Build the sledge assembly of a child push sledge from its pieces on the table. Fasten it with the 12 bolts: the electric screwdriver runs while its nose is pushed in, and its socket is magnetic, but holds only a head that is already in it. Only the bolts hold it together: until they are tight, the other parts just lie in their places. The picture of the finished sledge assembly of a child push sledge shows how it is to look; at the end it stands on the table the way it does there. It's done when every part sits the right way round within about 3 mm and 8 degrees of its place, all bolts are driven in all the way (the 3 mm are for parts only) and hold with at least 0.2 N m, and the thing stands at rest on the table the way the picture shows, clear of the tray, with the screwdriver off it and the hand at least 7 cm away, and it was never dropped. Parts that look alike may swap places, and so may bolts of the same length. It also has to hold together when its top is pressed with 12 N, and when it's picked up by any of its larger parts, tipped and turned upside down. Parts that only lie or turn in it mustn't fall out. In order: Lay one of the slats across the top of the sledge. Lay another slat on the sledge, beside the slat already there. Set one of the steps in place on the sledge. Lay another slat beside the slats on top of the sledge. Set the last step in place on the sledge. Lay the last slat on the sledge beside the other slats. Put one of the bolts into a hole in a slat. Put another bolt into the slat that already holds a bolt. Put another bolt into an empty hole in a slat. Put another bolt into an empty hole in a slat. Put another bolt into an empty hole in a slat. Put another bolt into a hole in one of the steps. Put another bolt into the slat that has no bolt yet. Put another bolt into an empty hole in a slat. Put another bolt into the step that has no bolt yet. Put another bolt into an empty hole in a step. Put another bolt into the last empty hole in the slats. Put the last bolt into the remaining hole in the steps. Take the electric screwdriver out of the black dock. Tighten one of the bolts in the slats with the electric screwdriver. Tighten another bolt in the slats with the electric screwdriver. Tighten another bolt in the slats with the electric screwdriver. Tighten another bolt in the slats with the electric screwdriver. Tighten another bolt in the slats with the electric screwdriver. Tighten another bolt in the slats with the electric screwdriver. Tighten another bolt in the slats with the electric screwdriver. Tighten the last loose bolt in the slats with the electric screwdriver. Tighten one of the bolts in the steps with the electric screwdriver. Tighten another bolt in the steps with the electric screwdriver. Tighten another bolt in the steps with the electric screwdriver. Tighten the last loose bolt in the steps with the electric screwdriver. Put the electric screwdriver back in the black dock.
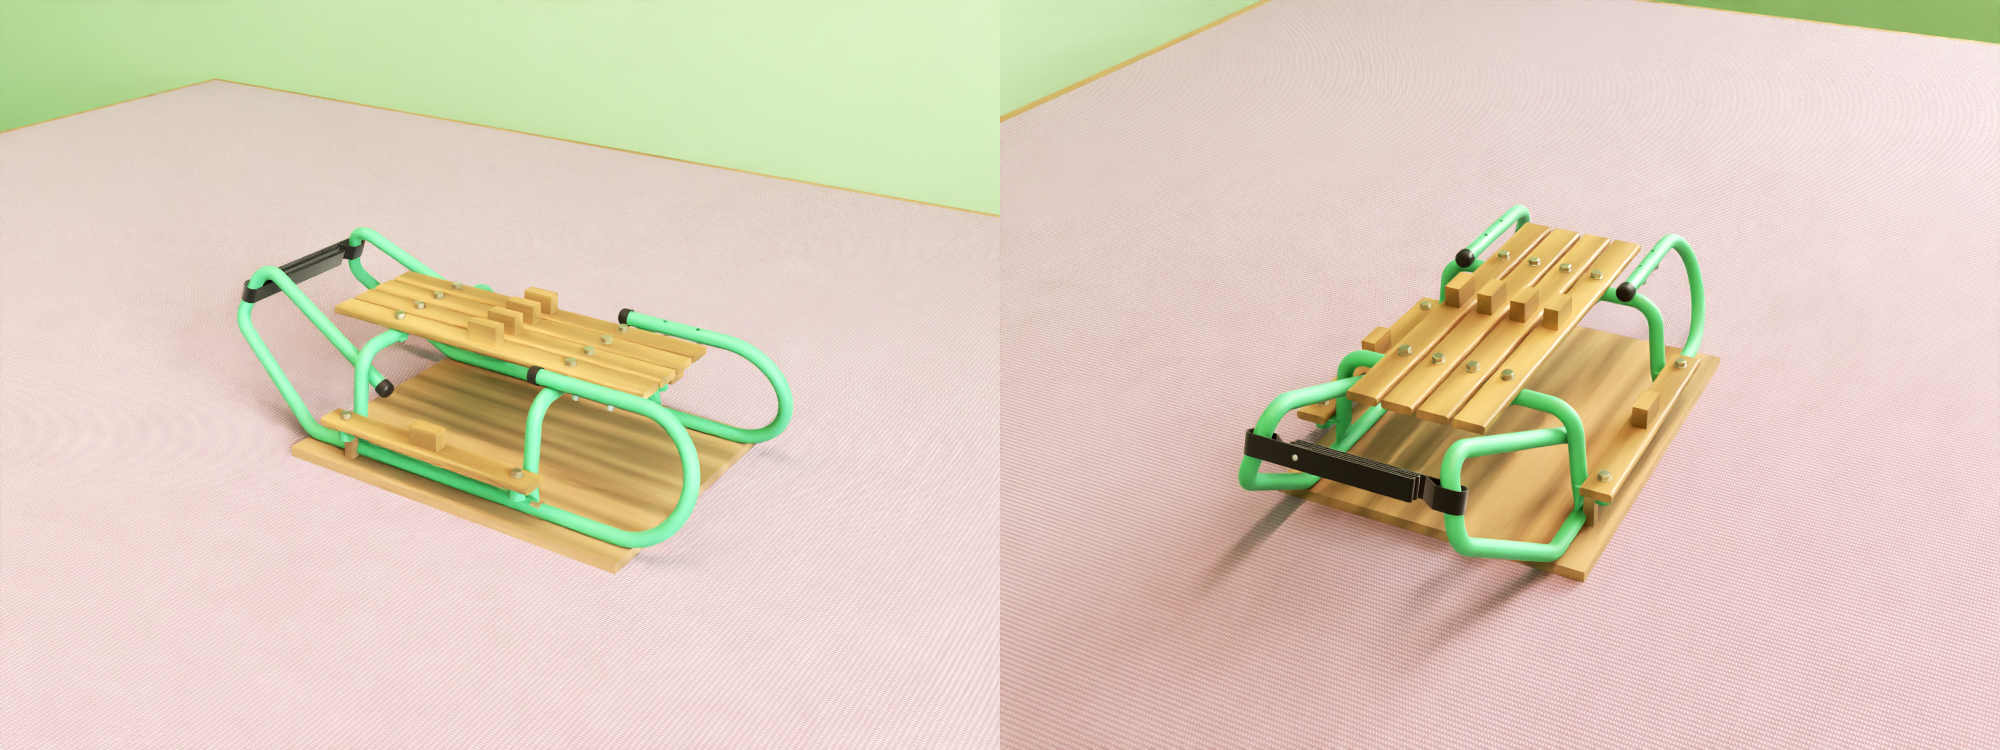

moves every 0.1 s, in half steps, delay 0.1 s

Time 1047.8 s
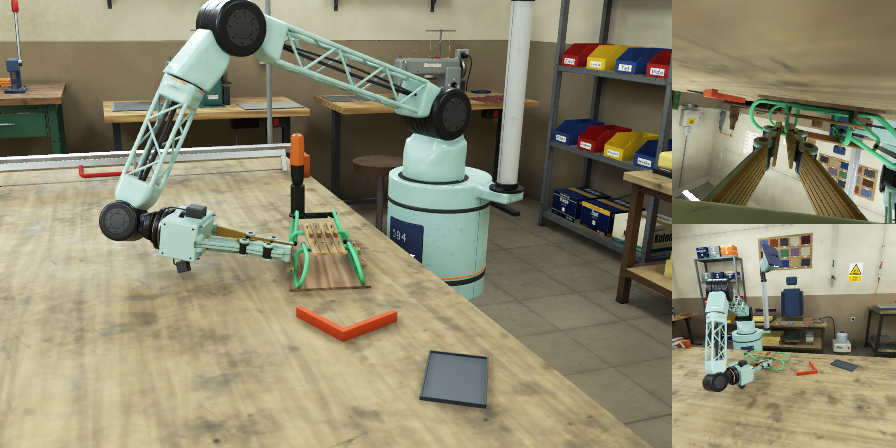C518 R473618588597518486513503599011e445505639

R487446553504514525500
R482458562507516531503
R480464568509516532500
R480466568510516533504
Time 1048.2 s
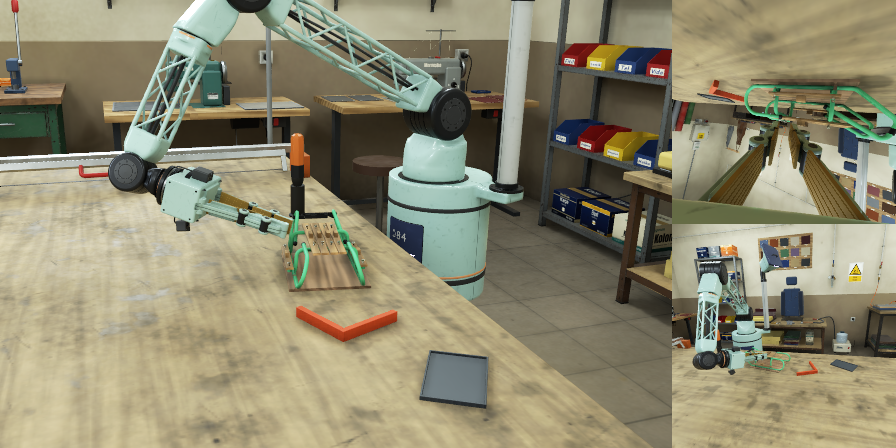C518 R470608600590535476525503597020e451479657

R479464565512516532500
R479464565513514533504
R478466566516514533500
R480466568516514533504
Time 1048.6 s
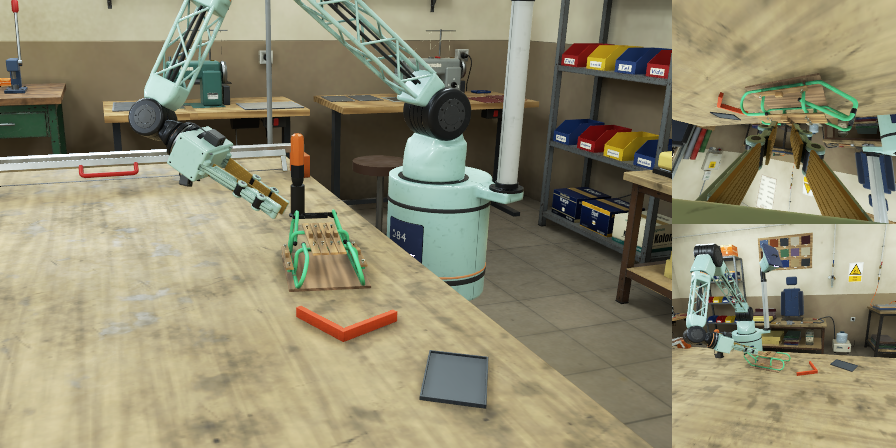C518 R466600614576557468538503593027e463455674

R481466569517514532500
R482464568519516530504
R482464568520516529500
R485466567521514530504
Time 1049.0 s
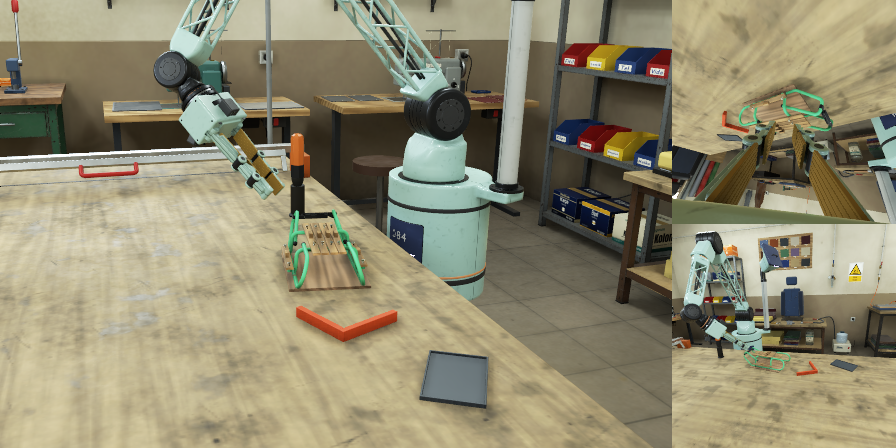C518 R462593629557575466550502587034e481436688

R485466567523514528500
R484464566523516528503
R480466568524516527500
R481464569525516526504
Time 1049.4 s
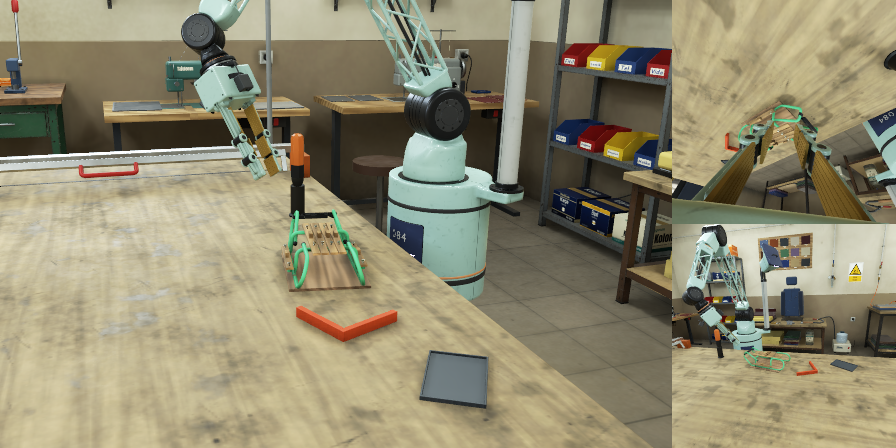C518 R459586642539587470559502581040e497425696

R480464568525516526500
R482464568527516524504
R484464566528516523500
R484464566530516524504
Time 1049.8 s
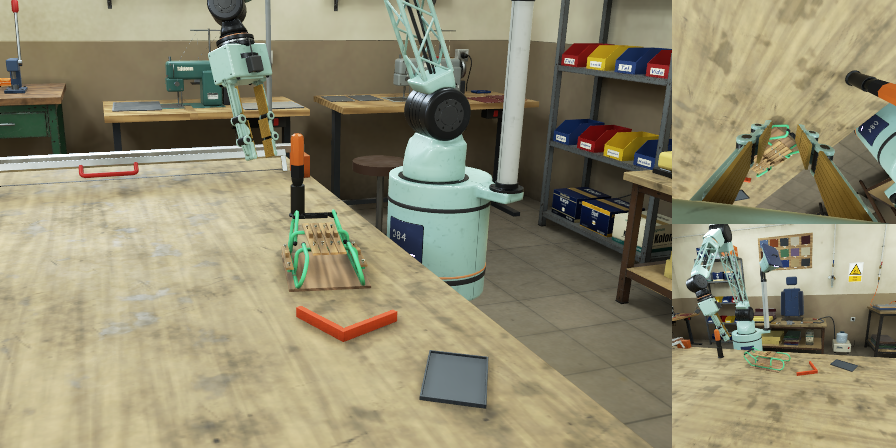C518 R455579657519596481569501572047e517415704

R482466568531516522500
R482468568529516521503
R481470563529516518500
R483472558528516517500
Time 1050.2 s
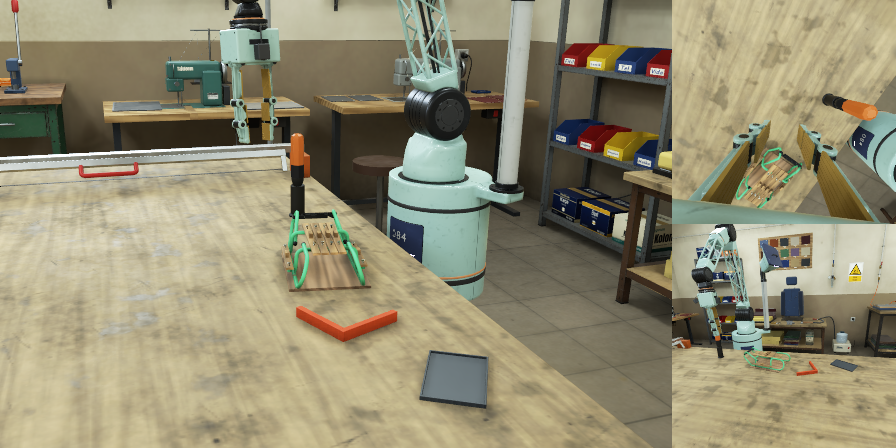C518 R452571673500600500579500561054e535409709

R483482549525512514500
R488488540522510512500
R493498526516506506500
R495506512510502504505
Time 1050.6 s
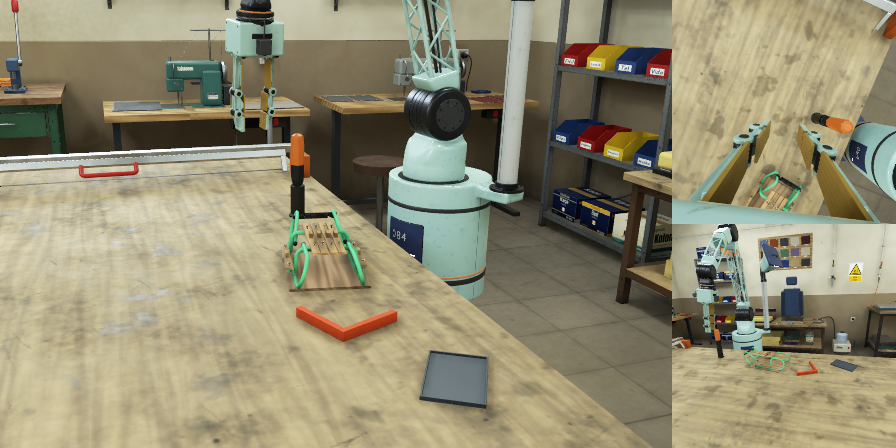C518 R449567683492598515584499554054e538409710

R499508504
hold
hold
R497500500501502501497
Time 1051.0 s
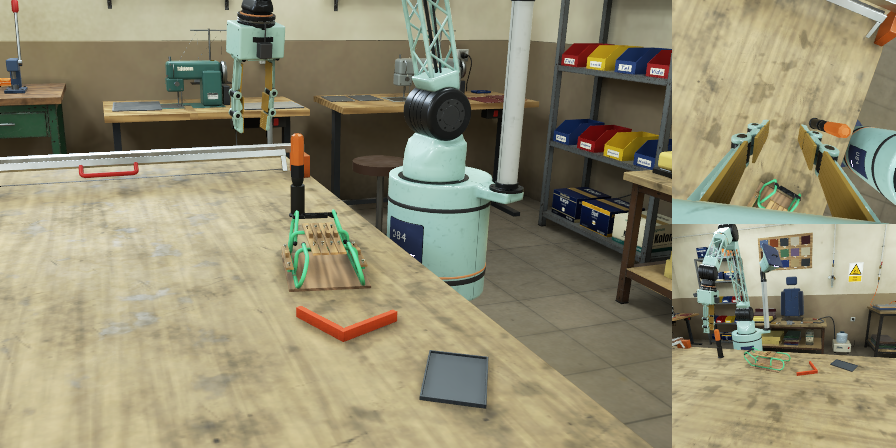C518 R449568684491598518585498553059e538409709

hold
R500500500500500500500
hold
hold
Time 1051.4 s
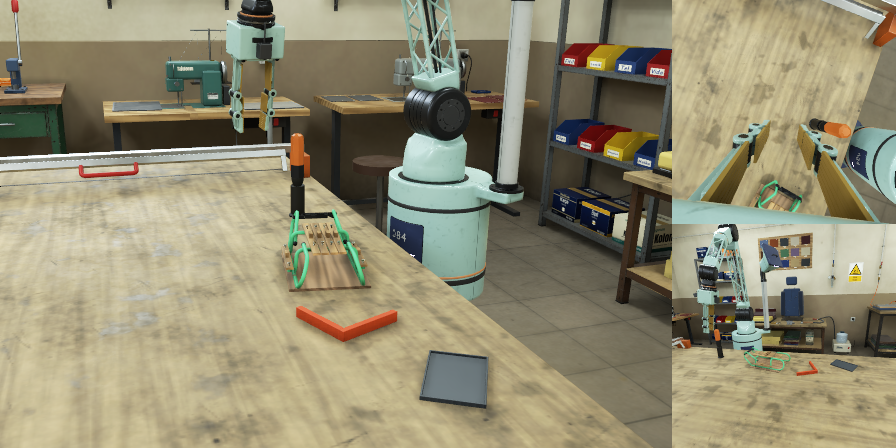C518 R448568684490598519585498553055e538409709

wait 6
R499500501
hold
R500500503 B501501500
hold
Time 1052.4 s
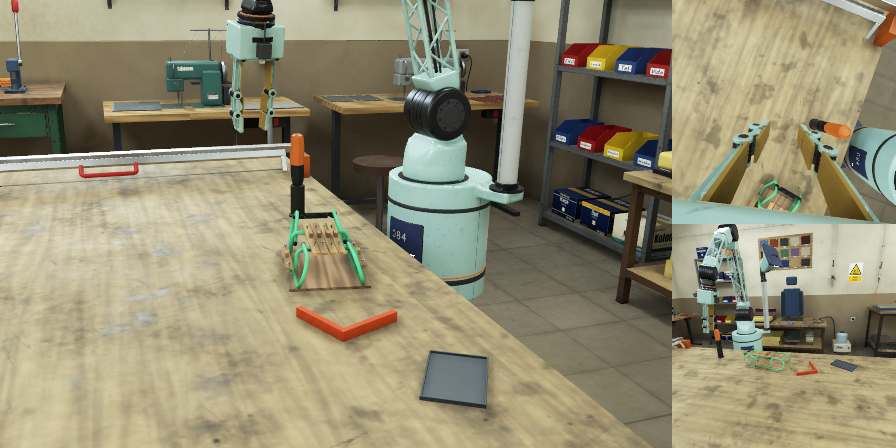C518 R448568684490598519585498553055e538409709

R500500503 B501502500
R497500506 B501502500
R497500506 B501503500
R497500506 B501503500
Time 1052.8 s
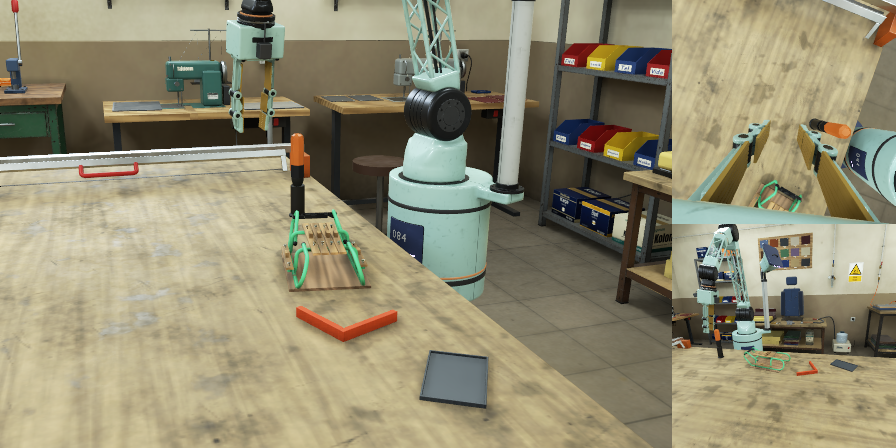C518 R448568684490598519585498553055e538409708

R499500504 B501503500
R497500506 B501503500
R498498509 B502503500
R498500509 B502504500
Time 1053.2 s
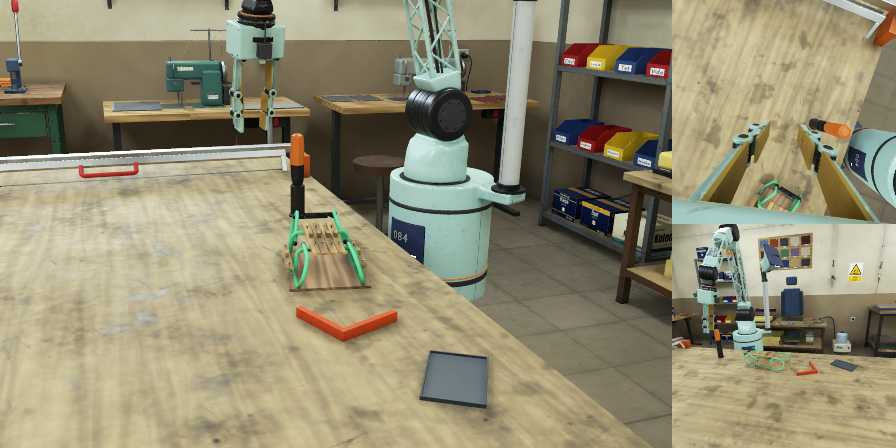C518 R448568684490598518585498553055e538409707

R498502509 B501505500
R498500509 B502505500
R495500512 B503505500
R496500513 B502505500
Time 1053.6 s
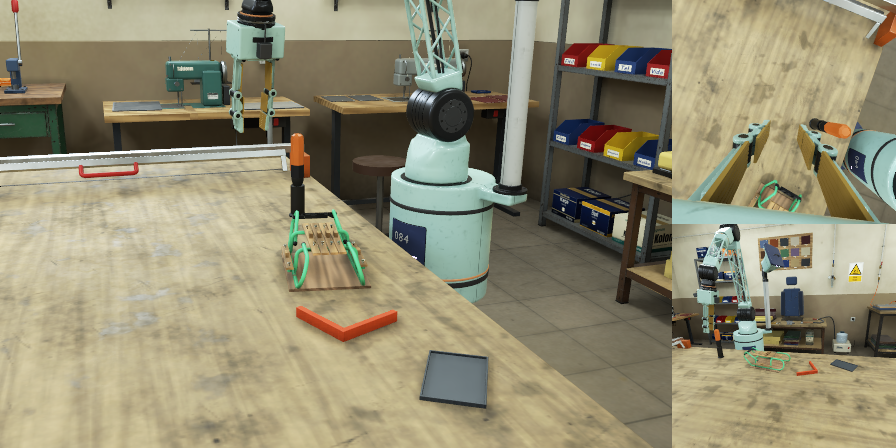C518 R448568684490598518585498553055e539409706

R496498513 B502506500
R495500512 B503506500
R496500510 B503506500
R495500514 B502506500
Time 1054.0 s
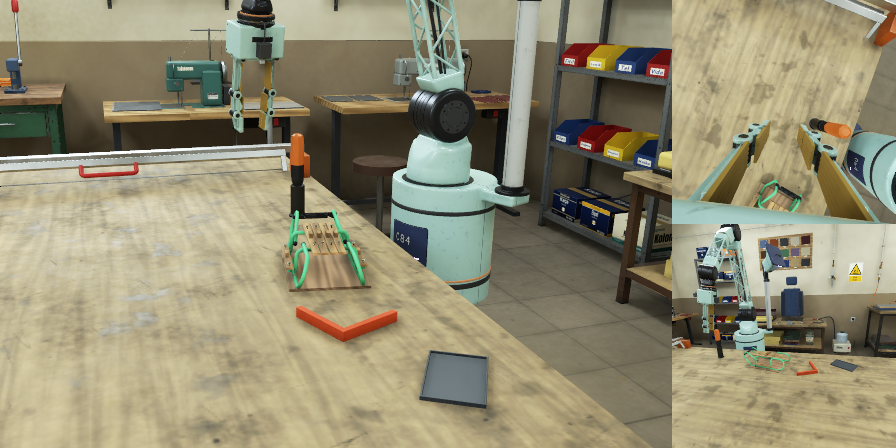C518 R448568684491598518585498553055e540409704

R497500516 B503507500
R494500516 B504508500
R495500514 B503508500
R497500516 B503508501
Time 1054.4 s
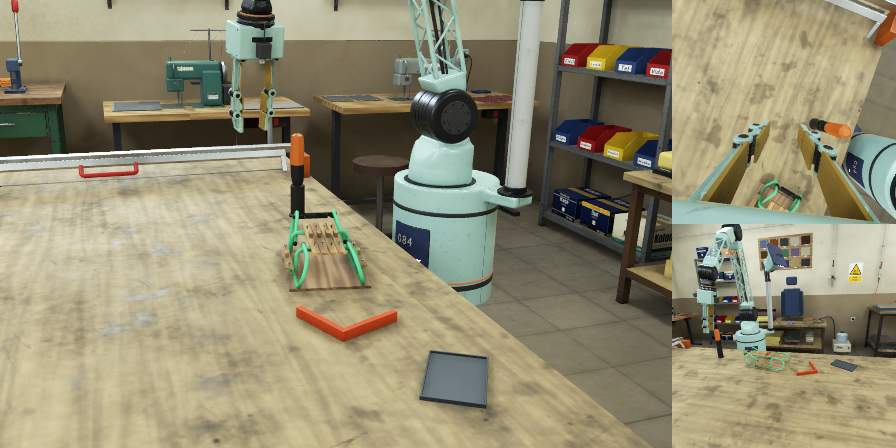C518 R448568684491598518585498553055e540409701

R495500517 B504508501
R492500517 B504508500
R494500519 B503508500
R494500519 B503509500
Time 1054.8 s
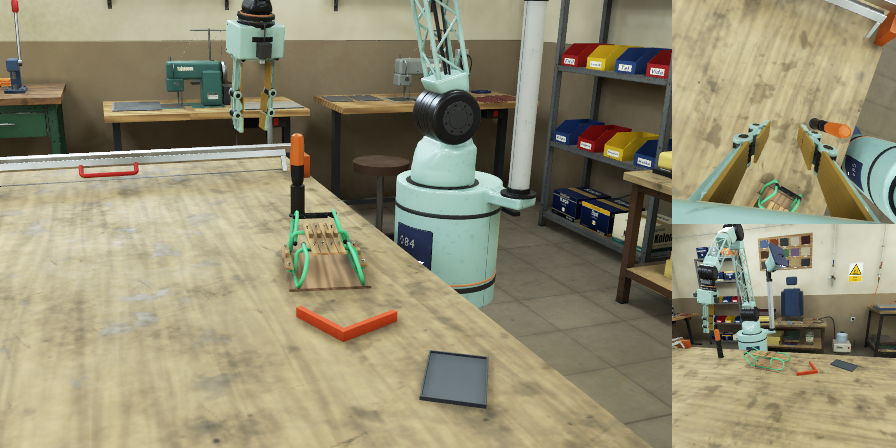C518 R448568684491598518585498553055e541409699

R494500519 B504510500
R493500520 B505510500
R493500520 B505510500
R491500522 B504510500
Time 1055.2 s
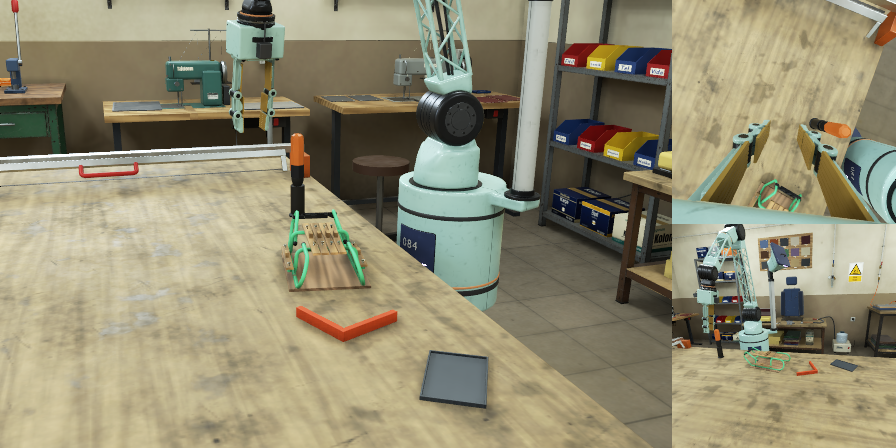C518 R448568684491598518585498553055e542409696

R493500523 B504510500
R493500523 B504510500
R494500522 B505511500
R493498523 B505511500
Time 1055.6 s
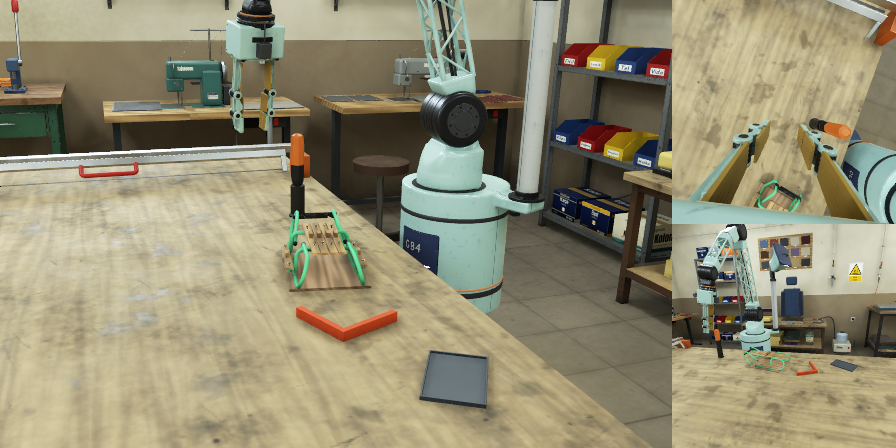C518 R448568684491598518585498553055e543409692

R490500523 B505512500
R493500526 B505512500
R491502525 B505512500
R493498526 B505512500
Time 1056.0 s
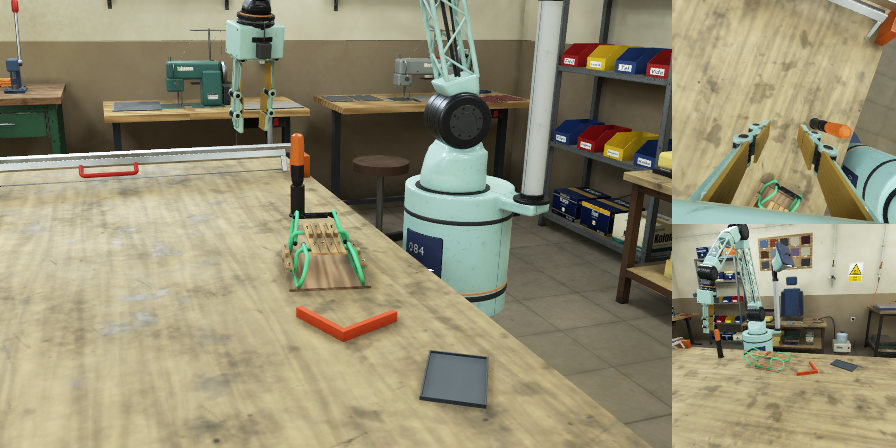C518 R448568684491598518585498553055e544409689

R490498526 B505512500
R492500527 B506513501
R492502527 B506513501
R493500526 B505513500
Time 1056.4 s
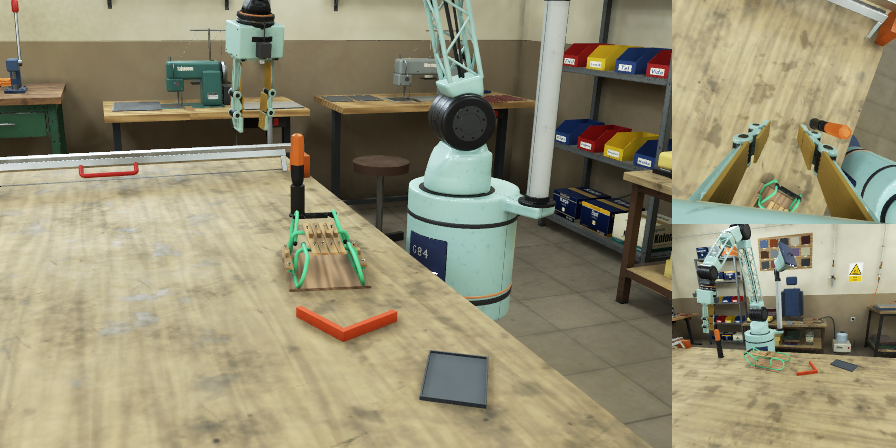C518 R448568684491598518585498553055e544409684

R492498527 B505513500
R492500527 B506513500
R490502529 B506514500
R490500529 B506514500
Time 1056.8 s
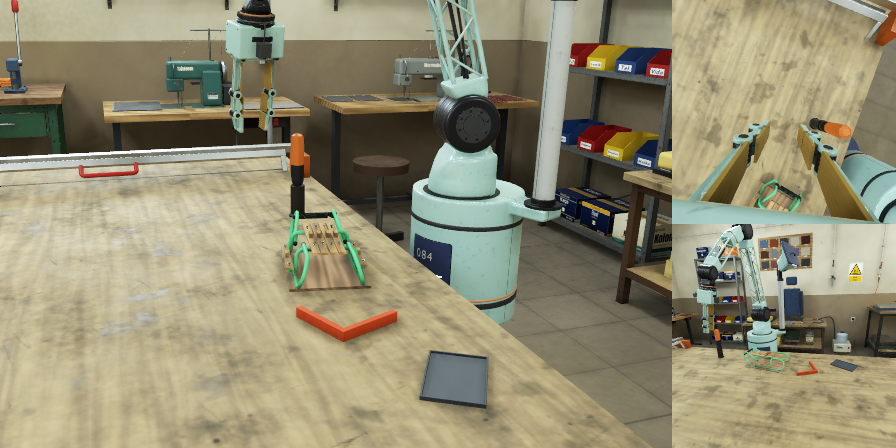C518 R448568684491598518585498553055e545409680

R490500529 B506514500
R489500530 B506514500
R489498530 B506514500
R487500529 B506515500
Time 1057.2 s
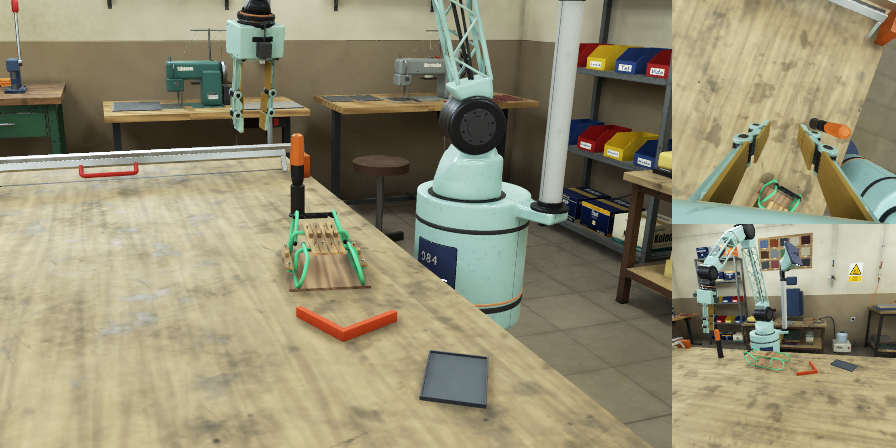C518 R448568684491598517585499553055e546410677

R492500530 B507515500
R492500530 B507515500
R490500532 B506515501
R490500532 B506515501
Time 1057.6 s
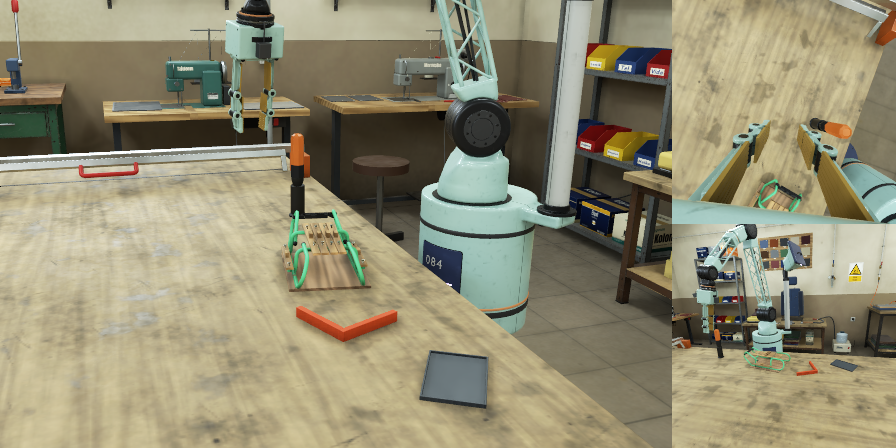C518 R448568684491598517585498553055e546410672

R488500532 B507515500
R488500532 B507515500
R489500533 B506515500
R492500533 B507516500
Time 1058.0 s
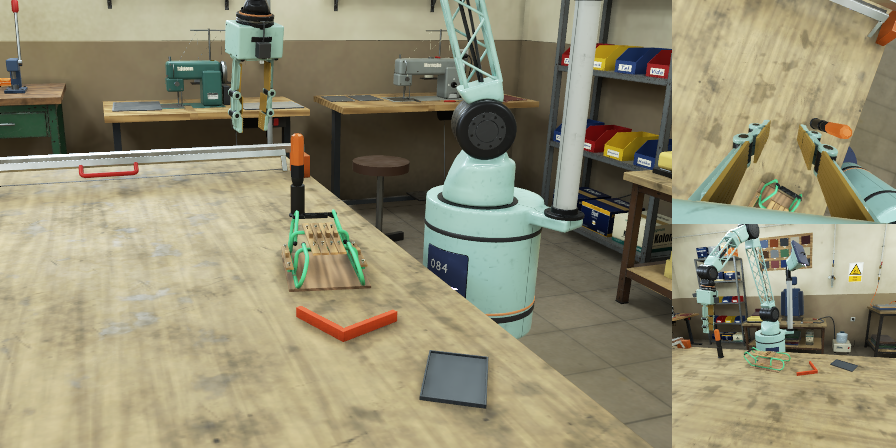C518 R448568684491598517585499553055e546411666

R489500533 B507516500
R488500532 B507516500
R488500535 B507516500
R488500532 B507516500
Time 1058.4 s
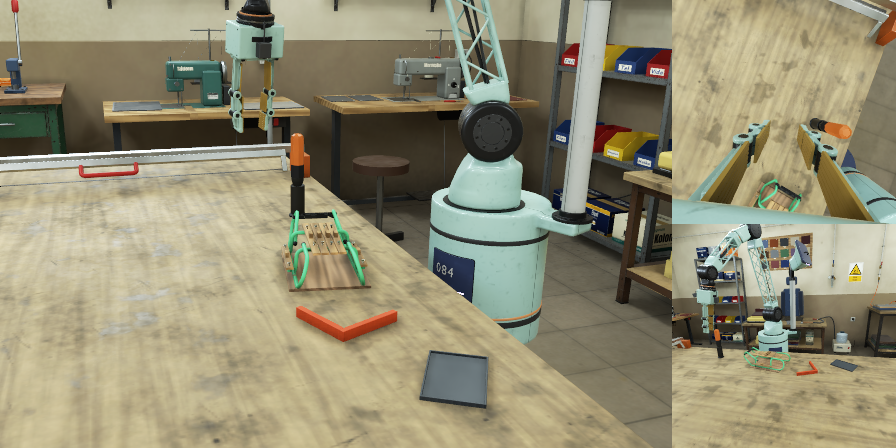C518 R448568684491598517585499553055e546412661

R491498535 B507516500
R489500533 B507516501
R491500535 B507516501
R488500532 B507516500
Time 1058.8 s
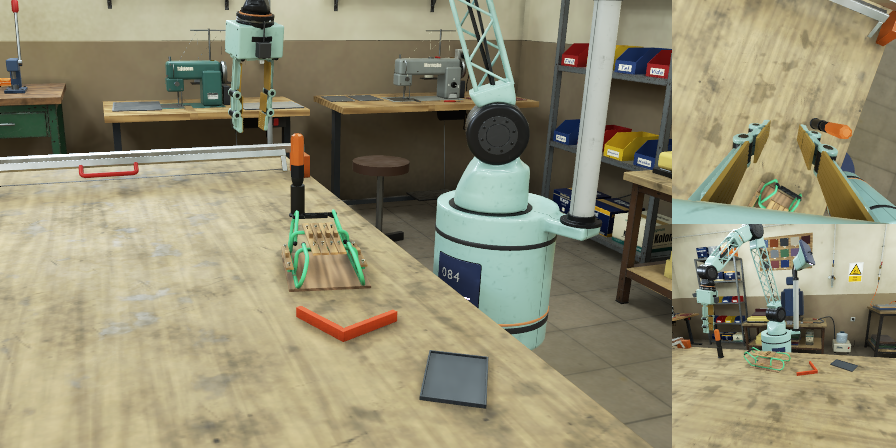C518 R448568684491598517584499553055e546412657

R489500536 B507516500
R488502535 B507516500
R489500533 B507517500
R488500535 B507517500
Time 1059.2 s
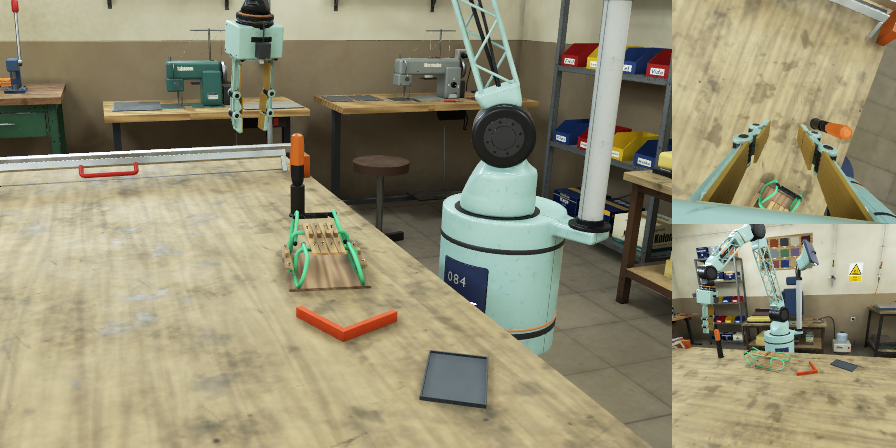C518 R448568684491598517585499553055e546413654

R489498533 B507516500
R488502535 B507516500
R491500535 B507516500
R488500535 B507517500
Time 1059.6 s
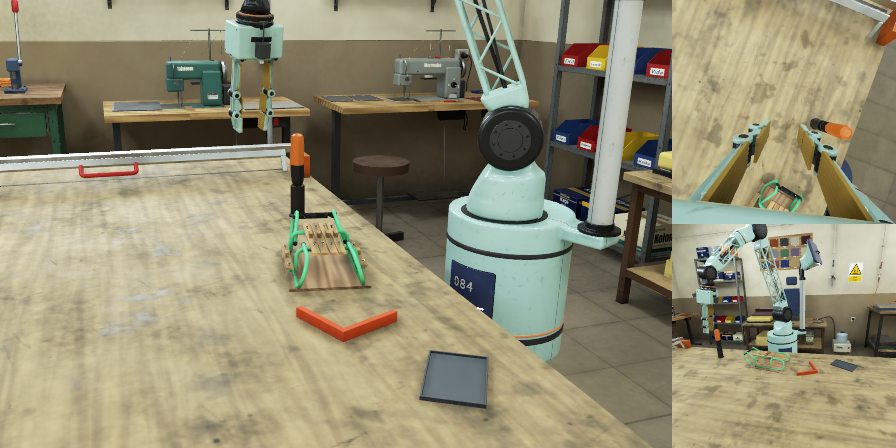C518 R448568684491598517585499553055e546415648

R489500536 B507517501
R489500533 B508517501
R488500535 B507516500
R488500535 B507516500
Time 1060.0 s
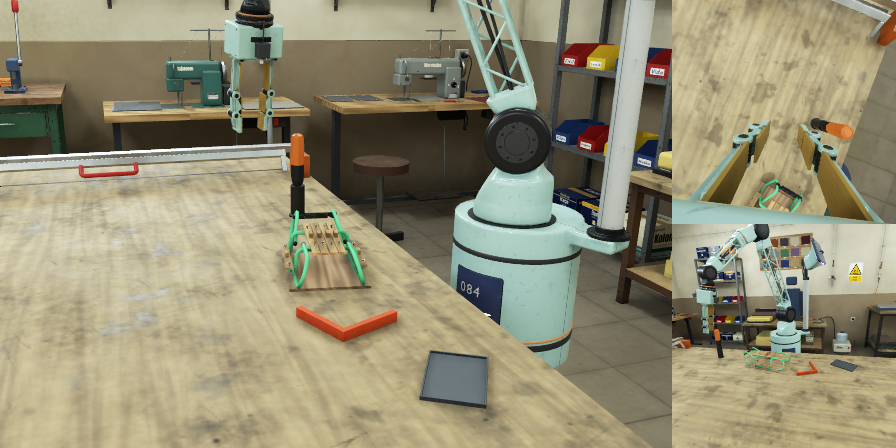C518 R447568684491598517584499554055e546416644

R489500536 B507516500
R488500532 B507517500
R489498536 B507516500
R488502532 B507516500
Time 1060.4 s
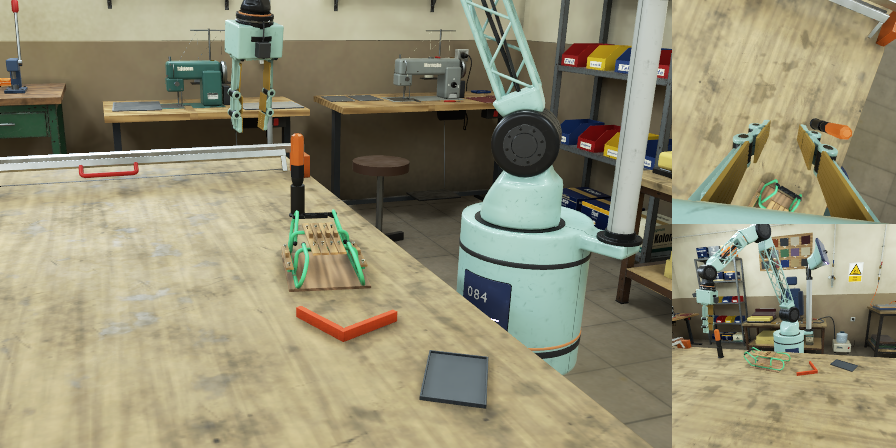C518 R447568684491598517584499554055e545418640

R491502535 B507516500
R489498533 B507516500
R489500533 B507516501
R489500533 B507516500
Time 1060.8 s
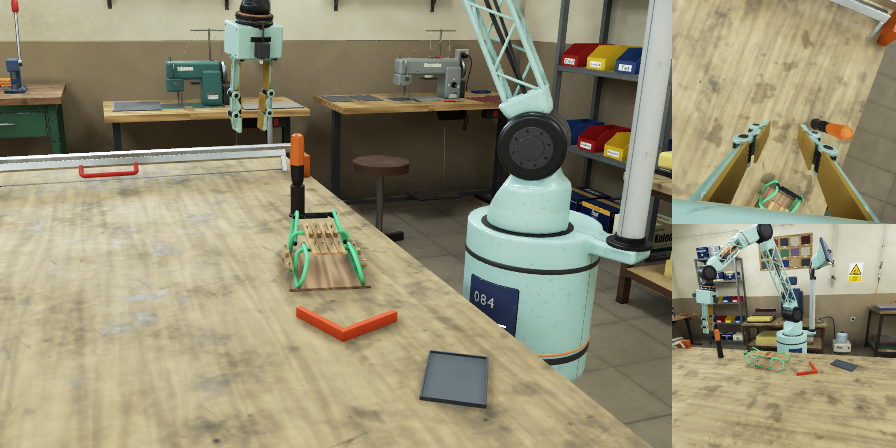C518 R447568684491598517584499554055e545419636

R489500533 B507516500
R489500533 B507516500
R488500532 B507515500
R488500532 B507515500
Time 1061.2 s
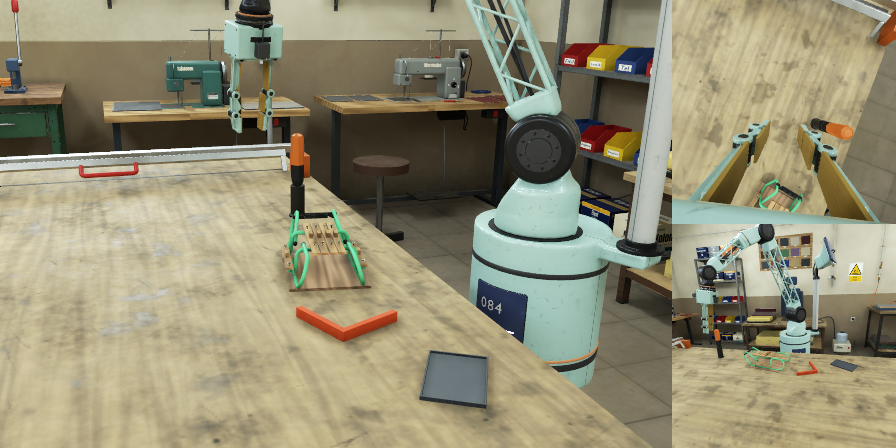C518 R447568684491598517584499554055e544421633

R489500533 B506516500
R489500533 B506516501
R490500532 B507515501
R489502530 B507514500
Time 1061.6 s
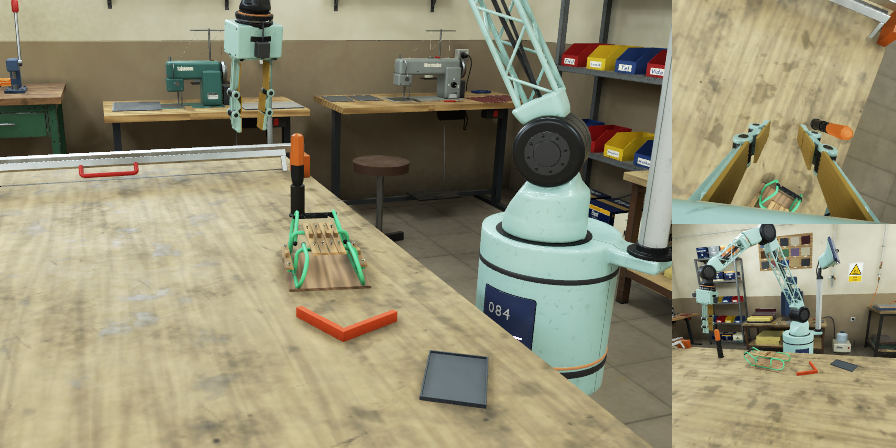C518 R447568684491598517584499554055e544423630

R490498532 B507515500
R489500530 B506515500
R490502529 B506515500
R490500532 B507514500
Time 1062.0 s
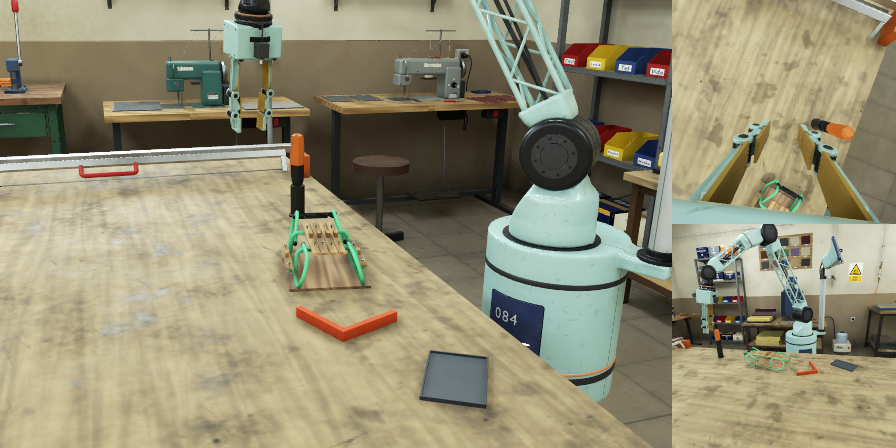C518 R447568684491598517584499554055e544425627

R490500529 B507514500
R490500529 B506514500
R490500529 B505514500
R490502529 B506514500
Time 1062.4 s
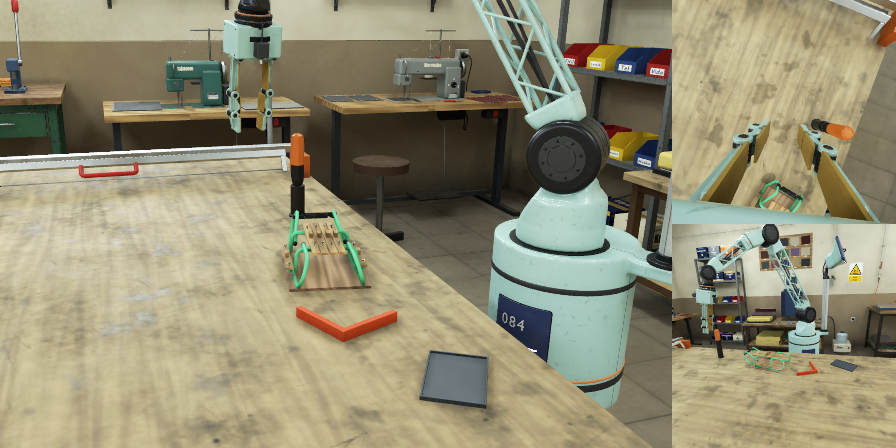C518 R447568684491598517584499554055e544427624

R492500530 B507513500
R489500528 B506513501
R492500527 B505513501
R490500526 B505513500
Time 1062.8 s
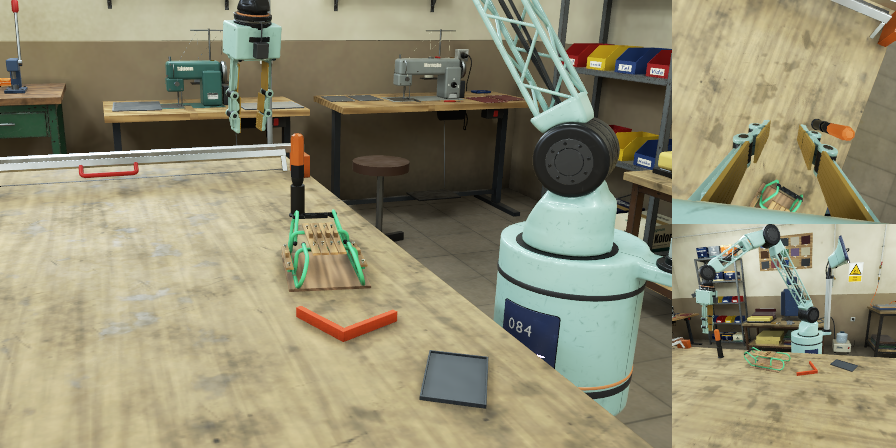C518 R446568684491598517584499554055e543429622

R492502527 B506513500
R492500527 B506512500
R490500523 B505512500
R493500526 B505512500
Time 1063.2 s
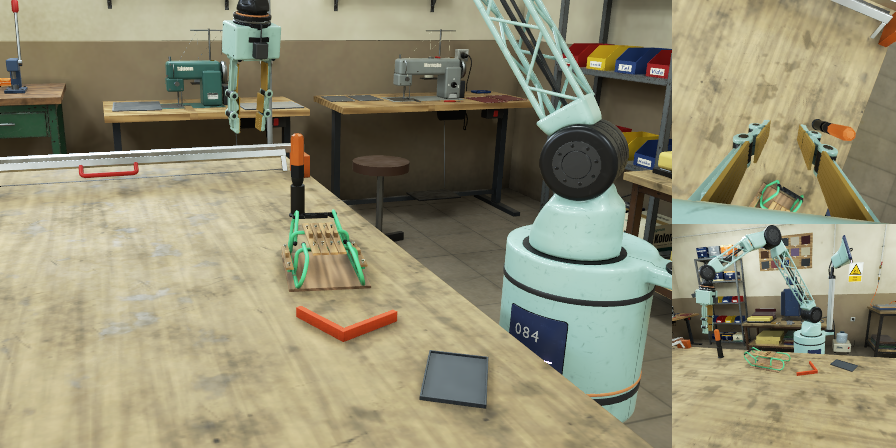C518 R446568683491598517584499554055e543431619

R491500525 B505512500
R491500525 B505511500
R493500523 B505511500
R490500520 B505511500
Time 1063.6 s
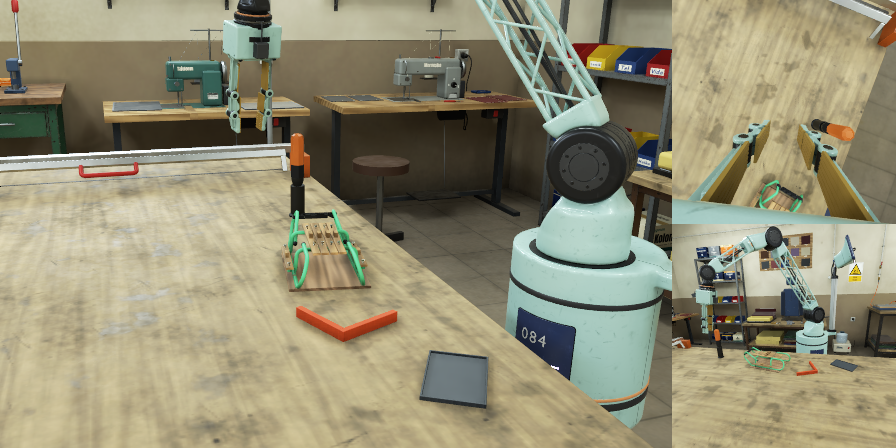C518 R446568684490598517584499554055e543433617

R494498522 B505511500
R491502522 B504510500
R493500523 B504510500
R491500522 B505510500
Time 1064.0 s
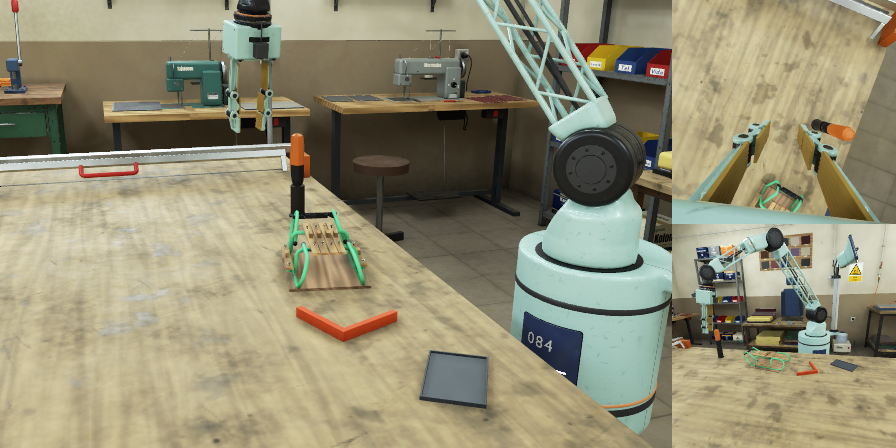C518 R446568684490598517584499554055e543436615

R495500520 B505510500
R494500519 B504510500
R494500519 B503509500
R492502517 B504508501
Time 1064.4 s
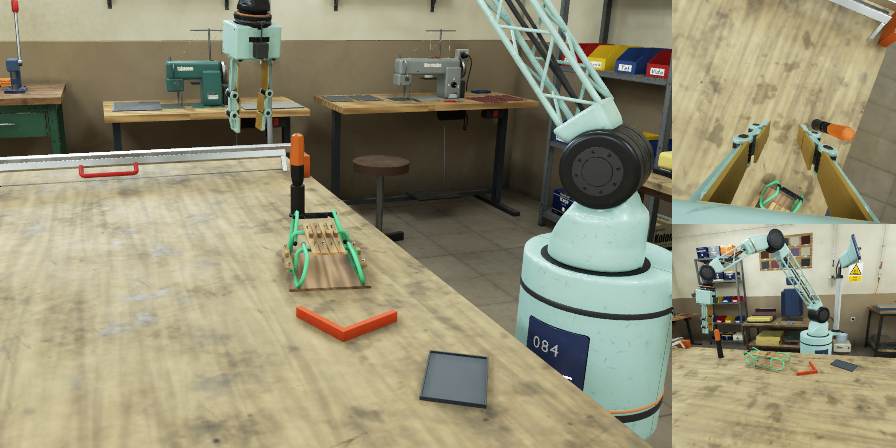C518 R446568684490598517584499554055e543437613

R494502519 B504508501
R492500515 B503508500
R497498519 B504508500
R494500516 B504508500
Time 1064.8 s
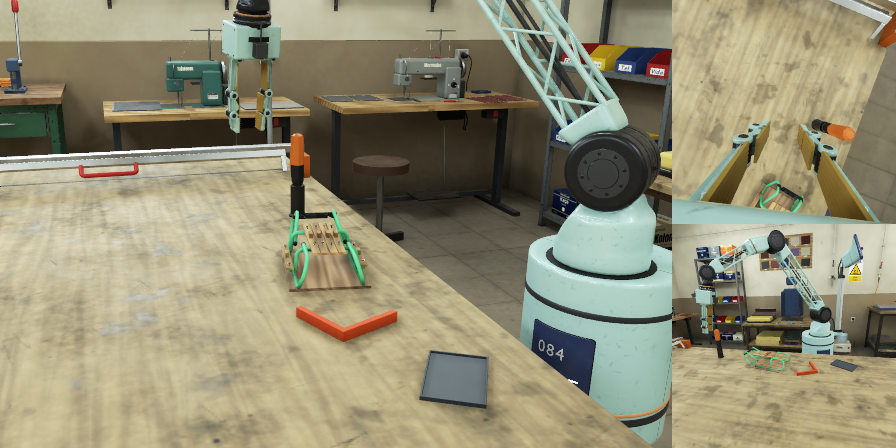C518 R446568683490598517584499554055e543440611

R494500516 B503508500
R495498514 B503507500
R495502514 B503506500
R496500513 B502506500
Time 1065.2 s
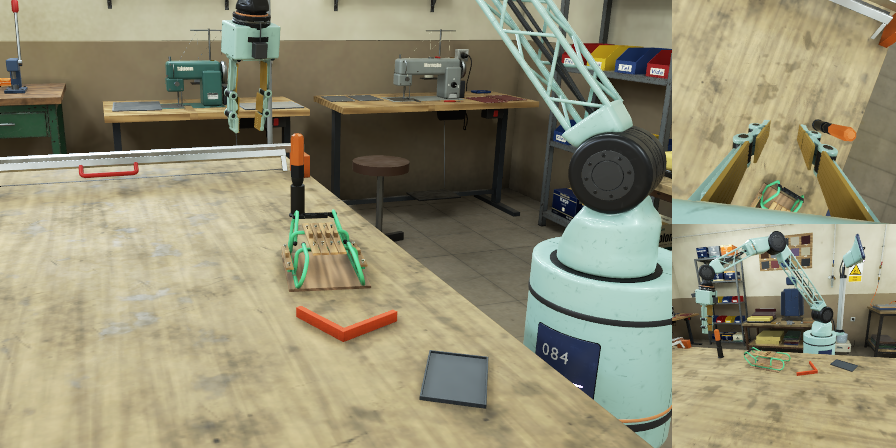C518 R446568683490598517584499554055e543441610

R496500513 B502506500
R496502513 B503506500
R495502512 B503505500
R496500510 B502505500
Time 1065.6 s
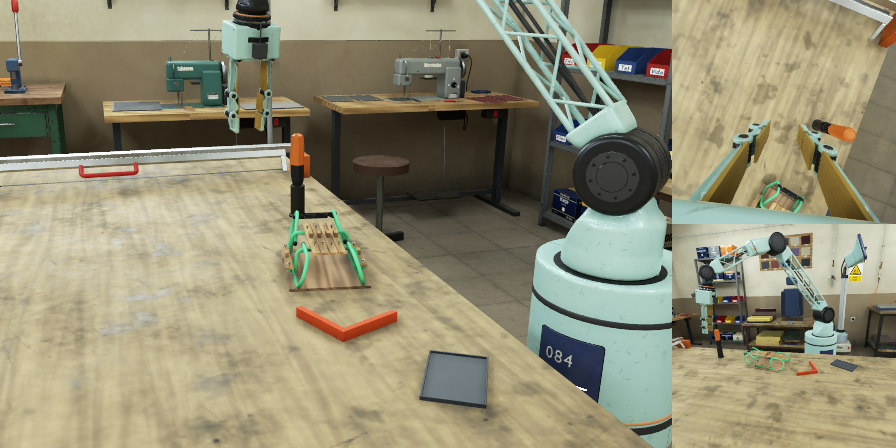C518 R446568683490598517584499554055e543442609

R496498507 B502505500
R498498509 B502505500
R495500509 B502504500
R499500510 B502503500
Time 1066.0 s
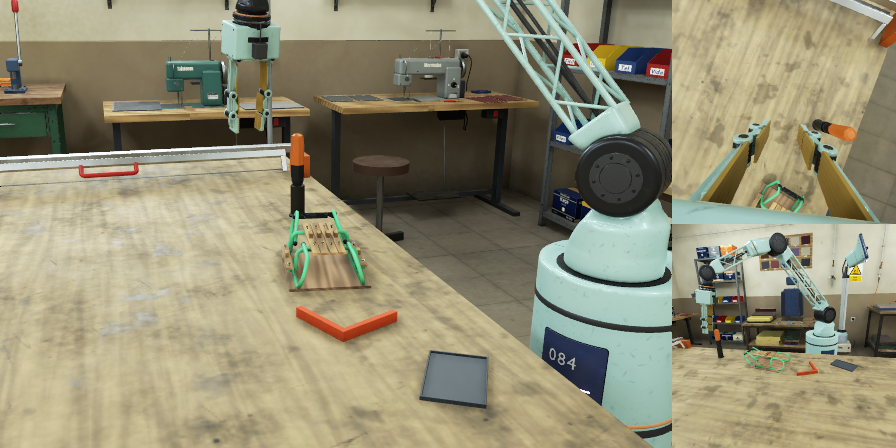C518 R446568684490598517584499554055e543444608

R496502504 B501503500
R499500507 B501503500
R497500506 B501503500
R497502506 B501503500
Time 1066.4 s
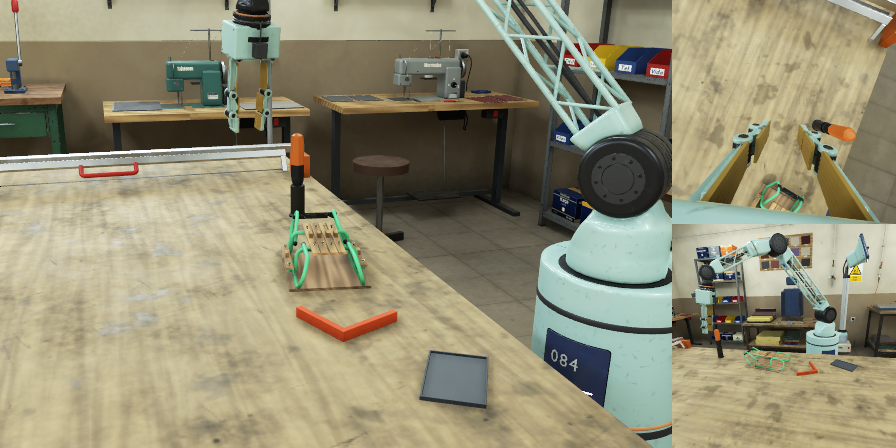C518 R446568683490598517584499554055e543444608

R499500504
R497500503 B501502500
hold
R500500500
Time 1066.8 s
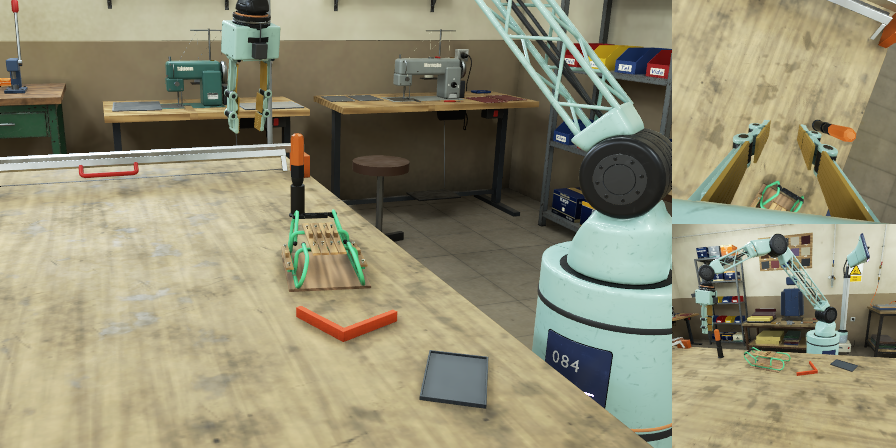C518 R446568683490598517584499554055e543445607

R500502503 B500500500
hold
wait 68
R503500500
R517500499
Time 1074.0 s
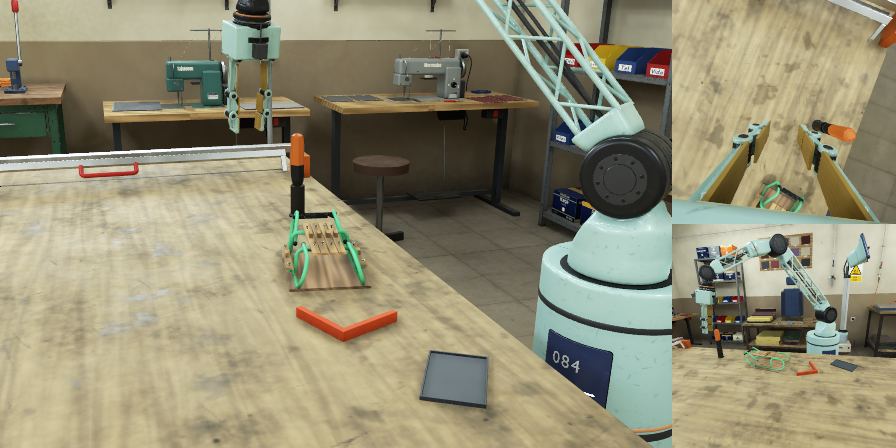C518 R446568684490598517584499554055e543445607

R535500497
R559502494
R579502493
R595498496
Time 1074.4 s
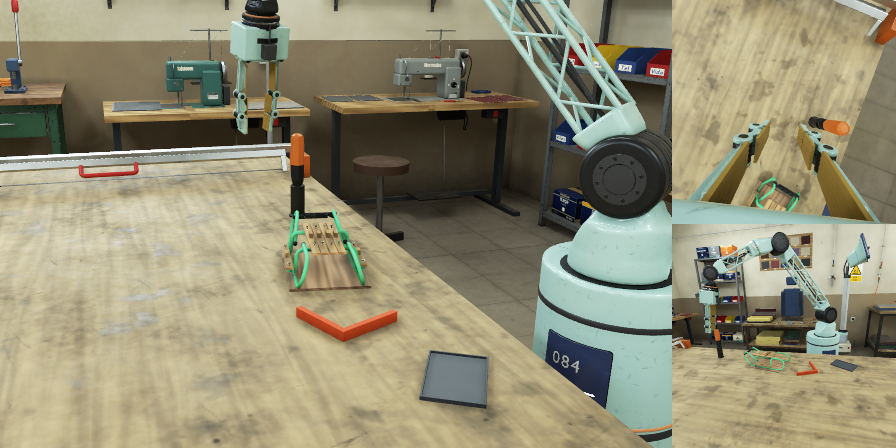C518 R453569683490598518584499554055e548441606

R598498505499502499500
R588498533
R566500562
R530502581498502496500
